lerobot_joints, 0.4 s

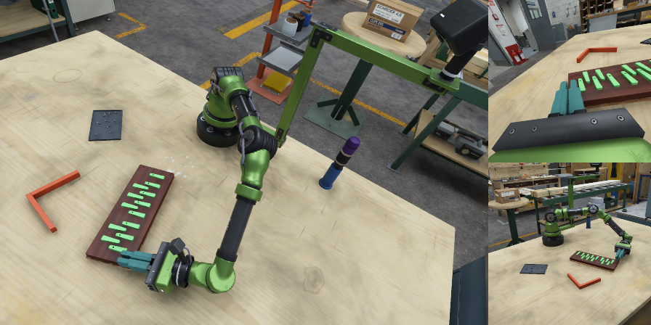R joints -50 79 -33 57 -73 95 -83, 534 116 806, 36 -92 -17, -93 -36 0, 6. Camera 654 378 1460, -62 -24 -74, -53 83 18
{"j1.pos": -50.1, "j2.pos": 79.1, "j3.pos": -32.7, "j4.pos": 57.4, "j5.pos": -72.5, "j6.pos": 95.3, "j7.pos": -83.2, "grip.pos": 6}

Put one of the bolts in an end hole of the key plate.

{"j1.pos": -50.0, "j2.pos": 79.8, "j3.pos": -32.5, "j4.pos": 57.2, "j5.pos": -72.4, "j6.pos": 95.0, "j7.pos": -82.6, "grip.pos": 0}
